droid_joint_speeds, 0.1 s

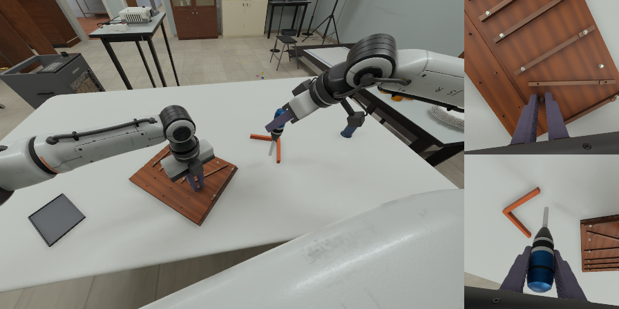R joints 100 81 -92 130 -101 67 -147, 460 -285 182, 51 18 -84, -33 95 0, 37. L joints 83 12 -93 93 83 -86 -80, 418 -6 33, 0 0 -100, 32 -95 0, 14. Torso joints 292. Base. Head -20 50. Camera 142 -26 497, 60 -22 -77, -34 -94 0

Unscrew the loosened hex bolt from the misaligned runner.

[0.00, 0.01, 0.00, -0.01, 0.00, -0.01, -0.01, 0.79, 0.03, -0.08, -0.02, -0.14, 0.09, -0.03, -2.14, 0.89, 0.000, 0.000, 0.000, 0.00, 0.00, 0.00]
